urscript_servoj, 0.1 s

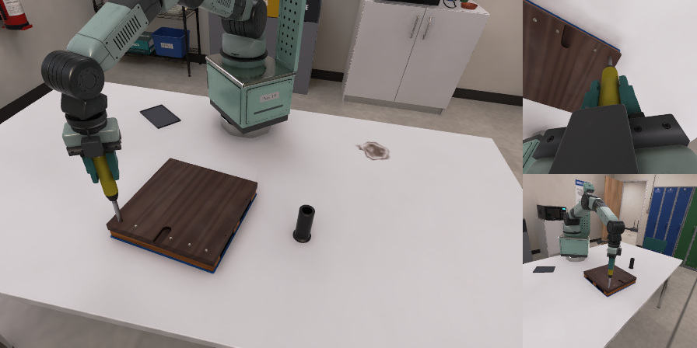R joints -34 60 -5 56 5 65 -46, 551 302 203, 0 0 -100, 96 -27 0, 30. Camera 597 930 684, -45 -62 -65, -83 55 5
servoj([-0.5857, 1.0434, -0.0949, 0.9750, 0.0870, 1.1268, -0.7953])
rq_move(173)

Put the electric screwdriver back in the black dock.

servoj([-0.5811, 1.0394, -0.0906, 0.9728, 0.0904, 1.1332, -0.7989])
rq_move(254)
